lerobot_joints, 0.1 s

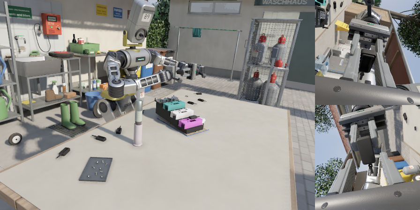R joints 61 45 -68 117 -39 25 23, 378 44 281, -1 100 1, 0 1 -100, 45. L joints 62 53 -63 97 -19 65 7, 406 78 280, -26 -97 -1, 0 -1 100, 25. Torso joints 347. Base. Camera 960 -1260 526, -45 83 -32, 86 50 7
{"right_j1.pos": 60.6, "right_j2.pos": 44.6, "right_j3.pos": -67.6, "right_j4.pos": 117.1, "right_j5.pos": -39.0, "right_j6.pos": 24.9, "right_j7.pos": 22.7, "right_grip.pos": 41, "left_j1.pos": 62.1, "left_j2.pos": 52.5, "left_j3.pos": -62.8, "left_j4.pos": 97.2, "left_j5.pos": -19.2, "left_j6.pos": 65.4, "left_j7.pos": 7.2, "left_grip.pos": 22, "t1.pos": 347.0, "forward.pos": 0.0, "left.pos": 0.0, "turn_left.pos": 0.0}

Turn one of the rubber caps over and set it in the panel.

{"right_j1.pos": 61.2, "right_j2.pos": 42.8, "right_j3.pos": -68.7, "right_j4.pos": 116.6, "right_j5.pos": -39.8, "right_j6.pos": 23.4, "right_j7.pos": 23.2, "right_grip.pos": 41, "left_j1.pos": 62.1, "left_j2.pos": 52.5, "left_j3.pos": -62.8, "left_j4.pos": 97.2, "left_j5.pos": -19.2, "left_j6.pos": 65.4, "left_j7.pos": 7.2, "left_grip.pos": 0, "t1.pos": 346.9, "forward.pos": -0.1, "left.pos": 0.0, "turn_left.pos": 0.0}
